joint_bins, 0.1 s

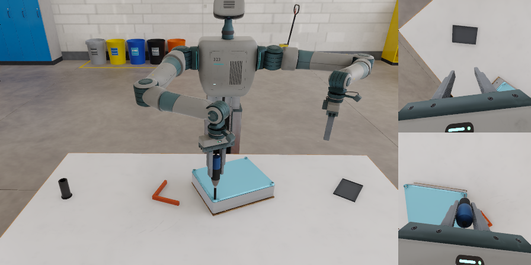R joints 84 21 -87 82 -96 90 38, 673 -82 217, -1 -1 -100, 39 -92 0, 37. L joints 79 80 -79 126 89 -91 110, 437 441 259, 0 -1 -100, 90 -43 0, 60. Torso joints 772. Base. Camera 1648 -142 896, -89 0 -46, 0 100 -1

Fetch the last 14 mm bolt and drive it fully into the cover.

127 128 128 128 128 127 128 1 128 128 128 128 128 128 128 119 128 128 128 128
